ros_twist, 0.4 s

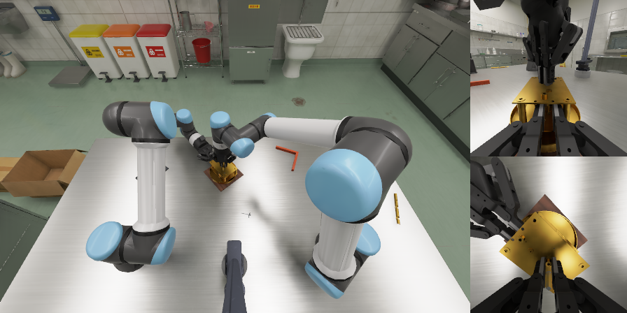R 427 47 111, -1 0 -100, -11 -99 0, 9. L 480 99 69, -77 -63 -5, -63 77 0, 11. Camera -86 -1 856, 60 -1 -80, -2 -100 0

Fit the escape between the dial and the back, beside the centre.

right_twist: {linear: {x: 0.000, y: 0.000, z: 0.000}, angular: {x: 0.00, y: 0.00, z: 0.00}}
right_gripper: {position: 0.000}
left_twist: {linear: {x: -0.002, y: -0.001, z: 0.000}, angular: {x: 0.00, y: 0.00, z: 0.00}}
left_gripper: {position: 0.011}
